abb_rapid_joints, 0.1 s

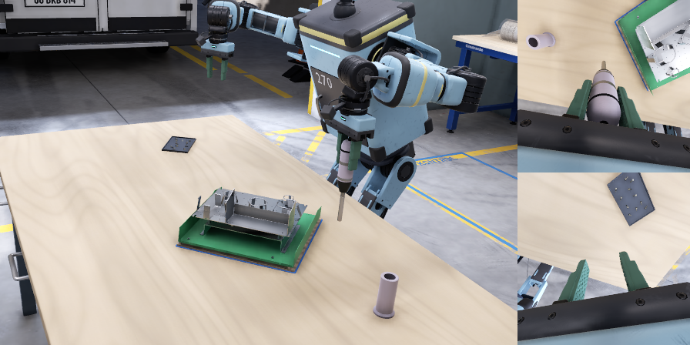R joints 125 73 -91 126 -81 96 19, 383 -331 1031, 1 0 -100, 58 -82 0, 46. L joints 132 80 -99 89 94 -100 10, 438 554 1047, -1 0 -100, 0 -100 0, 36. Torso joints 441. Base. Camera 1231 1580 1546, -44 -81 -39, -89 46 6
T_ROB_R: MoveAbsJ [124.6,72.9,-91.2,126.4,-81.3,95.6,18.7], vmax, fine, tool0;
T_ROB_R: g_MoveTo 46.0;
T_ROB_L: MoveAbsJ [132.3,79.8,-99.4,89.3,93.5,-100.5,9.7], vmax, fine, tool0;
T_ROB_L: g_MoveTo 35.9;
Set_torso [440.8];
Set_base [0.0,0.0,0.0];

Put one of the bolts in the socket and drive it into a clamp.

T_ROB_R: MoveAbsJ [123.2,72.9,-91.7,126.1,-82.8,94.2,25.5], vmax, fine, tool0;
T_ROB_R: g_MoveTo 13.2;
T_ROB_L: MoveAbsJ [132.0,78.8,-98.6,91.7,94.3,-100.8,13.2], vmax, fine, tool0;
T_ROB_L: g_MoveTo 0.0;
Set_base [0.0,0.2,0.0];
